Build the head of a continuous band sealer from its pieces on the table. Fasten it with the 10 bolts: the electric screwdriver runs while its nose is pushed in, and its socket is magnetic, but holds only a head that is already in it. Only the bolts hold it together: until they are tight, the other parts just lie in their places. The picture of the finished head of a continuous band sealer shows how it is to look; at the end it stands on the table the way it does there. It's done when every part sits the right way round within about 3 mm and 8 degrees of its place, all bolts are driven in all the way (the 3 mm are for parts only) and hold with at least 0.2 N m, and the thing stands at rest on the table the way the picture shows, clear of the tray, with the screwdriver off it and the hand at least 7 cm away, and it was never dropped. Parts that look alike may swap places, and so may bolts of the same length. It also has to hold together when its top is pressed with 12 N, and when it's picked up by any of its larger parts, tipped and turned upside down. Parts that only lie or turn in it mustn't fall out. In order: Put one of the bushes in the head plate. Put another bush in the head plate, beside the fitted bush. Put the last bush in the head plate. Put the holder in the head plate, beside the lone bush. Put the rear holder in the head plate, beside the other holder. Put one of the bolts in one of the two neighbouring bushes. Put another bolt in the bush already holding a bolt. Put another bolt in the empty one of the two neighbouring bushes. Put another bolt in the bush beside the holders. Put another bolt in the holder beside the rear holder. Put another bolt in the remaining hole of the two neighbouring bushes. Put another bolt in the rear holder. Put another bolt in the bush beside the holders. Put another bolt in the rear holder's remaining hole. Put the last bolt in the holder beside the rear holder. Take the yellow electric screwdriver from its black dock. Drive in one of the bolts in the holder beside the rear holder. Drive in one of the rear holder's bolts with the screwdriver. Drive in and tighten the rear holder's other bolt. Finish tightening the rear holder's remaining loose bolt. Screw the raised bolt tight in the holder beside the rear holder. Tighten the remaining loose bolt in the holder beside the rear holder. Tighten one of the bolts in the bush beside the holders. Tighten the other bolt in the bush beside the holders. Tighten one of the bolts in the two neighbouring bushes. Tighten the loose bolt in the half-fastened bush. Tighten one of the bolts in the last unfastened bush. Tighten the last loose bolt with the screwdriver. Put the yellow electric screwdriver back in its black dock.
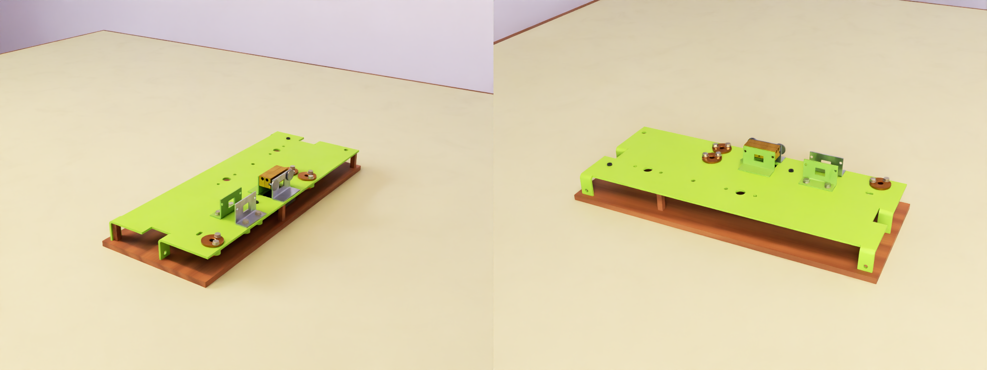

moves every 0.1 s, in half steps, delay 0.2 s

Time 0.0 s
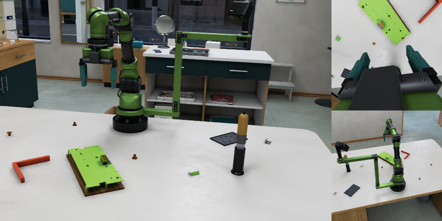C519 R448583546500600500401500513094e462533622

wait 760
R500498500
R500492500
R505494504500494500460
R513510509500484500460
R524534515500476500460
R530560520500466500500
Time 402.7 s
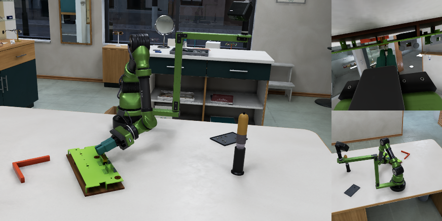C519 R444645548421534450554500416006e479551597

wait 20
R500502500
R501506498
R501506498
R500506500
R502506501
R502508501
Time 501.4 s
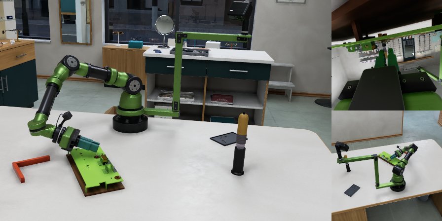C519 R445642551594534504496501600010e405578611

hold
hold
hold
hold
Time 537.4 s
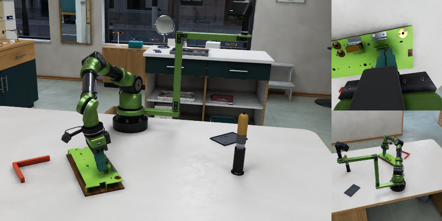C519 R454648518517598508542500409006e436571588

hold
hold
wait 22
R500504500
R498506499
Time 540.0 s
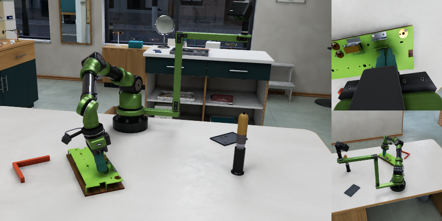C519 R454649518517598508542500409006e436571588

R498508499
R500506500
R502508501
R500506500
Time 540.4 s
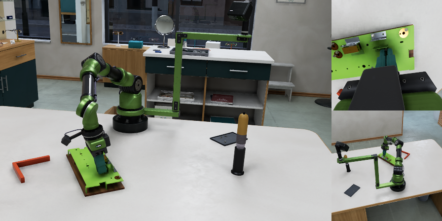C519 R454650518517598508542500409006e436572588

R500504500
hold
hold
hold
hold
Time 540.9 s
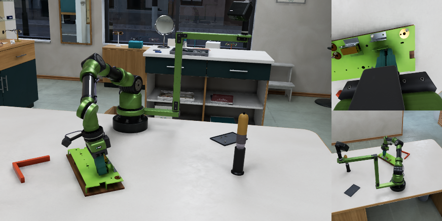C519 R454651518517598508542500409006e436572588

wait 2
R500500500500500500514
R500500500500500500504
hold
R500500500496500507500
R500502500493500518500
R500502500490500523500
R500504500490500523500
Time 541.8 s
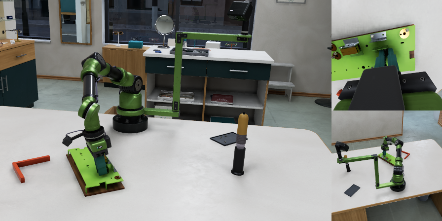C519 R454651518514599506542500409010e436572588

R498502499494500516500
R500500500
R497498500
R499494502
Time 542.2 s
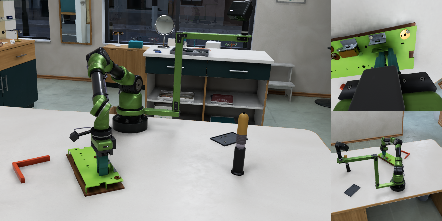C519 R454652518500600500542500409010e440567589

R500486500e493498505
R500478500
R500476500
R501478498500500500517
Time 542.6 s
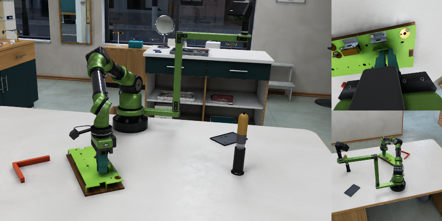C519 R454650518500600500542500409010e440566589

R501486498
R500492500
hold
hold
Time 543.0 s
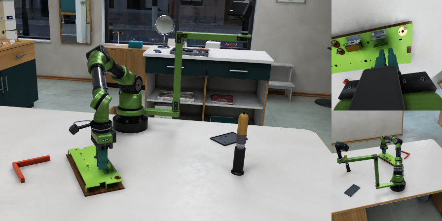C519 R454646518500600500542500409012e440565590

hold
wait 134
R500496500
R502488501500502500500
R515482505500508500500
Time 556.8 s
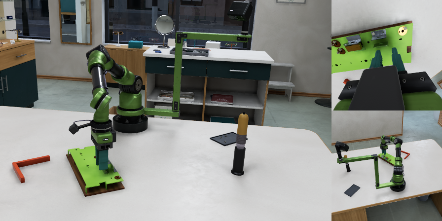C519 R454645518500600500542500409027e440564590

R532482512500516500500
R554486520500526500500
R574496527500536500500
R588504533500542500500
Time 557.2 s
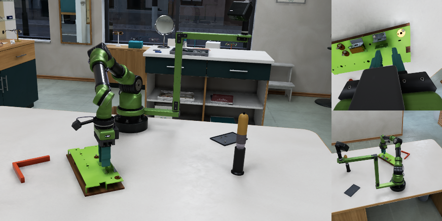C519 R457642519500600500536500407027e442562591

R591506536500544500500
R589506540500544500500
R590506543501544498500
R587504543501544498500
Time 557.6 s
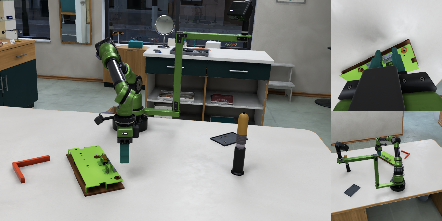C519 R475642526500600500507500400027e449556593

R586504545500544500500
R584504546500544500500e536486507
R583504548500544500500
R583506551501546498500
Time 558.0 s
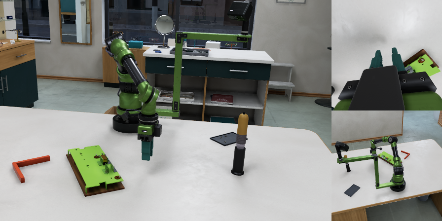C519 R492643534500600501479501402027e458552595

R582508552501544498500
R578506554500544500500
R578506557500544500500
R578504557501544498500
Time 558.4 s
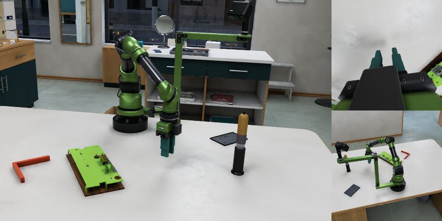C519 R510644544500600501448501415027e467550597

R578504559501544498500
R576504562500544500500
R574506564500546500500
R571508564500546500500
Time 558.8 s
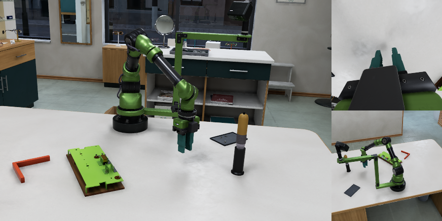C519 R529646558500600501421501439027e477548600

R570508569501546498500
R568506569501544498500
R566504570502544501500
R563504570502546501500e541504520
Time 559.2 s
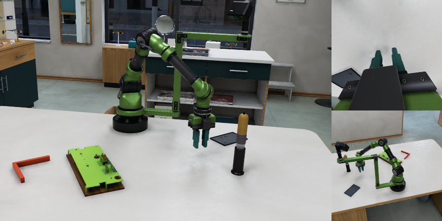C519 R545647572500600501405501469027e488547604

R562506572500546500500
R561506573500546500500
R559506575501546498500
R558506577501548498500
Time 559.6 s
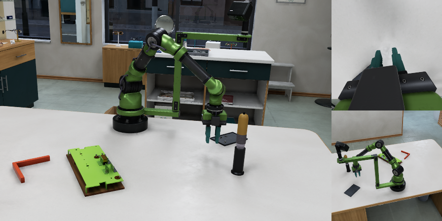C519 R558648588500600501400500502027e498547609

R558506577500548500500
R551508570500542500500e537514519
R538512554500534500500e524518502
R524512537501522498500
